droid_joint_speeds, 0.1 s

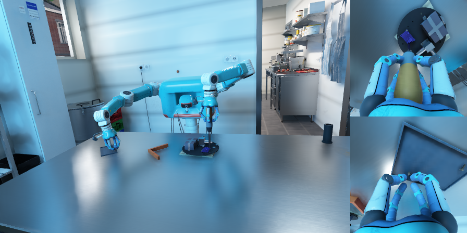R joints 86 37 -92 27 -64 85 -12, 619 -329 24, -13 13 -98, -95 -29 8, 16, tips 0 -14 123, 14 0 123, 0 15 124, -14 0 123. L joints 107 59 -95 83 -69 79 -49, 553 256 182, 6 -4 -100, 0 -100 4, 26, tips 0 22 122, 19 0 122, 0 -18 122, -18 0 122. Torso joints 336. Base. Camera 1597 447 483, -91 -33 -24, -32 94 -9

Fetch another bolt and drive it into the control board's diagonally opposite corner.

[-0.04, -0.12, 0.01, -0.21, 0.00, 0.01, -0.10, 0.87, 0.000, 0.000, 0.000, 0.000, 0.000, 0.000, 0.000, 0.000, 0.000, 0.000, 0.000, 0.000, -0.01, 0.00, 0.00, 0.02, -0.01, -0.02, 0.01, 0.91, 0.000, 0.000, 0.000, 0.000, 0.000, 0.000, 0.000, 0.000, 0.000, 0.000, 0.000, 0.000, 0.000, 0.000, 0.000, 0.00]
